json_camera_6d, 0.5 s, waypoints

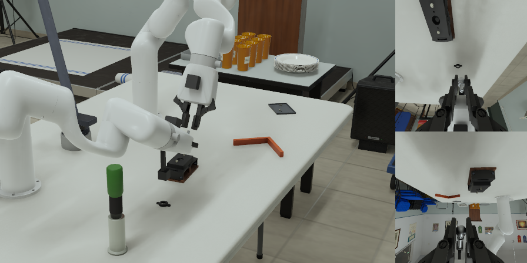R -40 35 1603, 33 17 93, -92 -16 36, 17. L -18 -32 1622, -21 98 -1, 91 19 -36, 22. Camera 786, 2 -93 -37
{"right": {"position": [-0.040, 0.035, 1.603], "rotation": [-0.213, 0.971, -0.104, -0.919, -0.163, 0.358], "gripper": 0.017}, "left": {"position": [-0.018, -0.032, 1.622], "rotation": [0.351, 0.082, 0.933, 0.912, 0.195, -0.360], "gripper": 0.022}}

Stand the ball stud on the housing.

{"right": {"position": [-0.040, 0.035, 1.603], "rotation": [-0.212, 0.972, -0.103, -0.919, -0.163, 0.358], "gripper": 0.000}, "left": {"position": [-0.022, -0.014, 1.622], "rotation": [0.353, 0.086, 0.932, 0.908, 0.208, -0.363], "gripper": 0.022}}
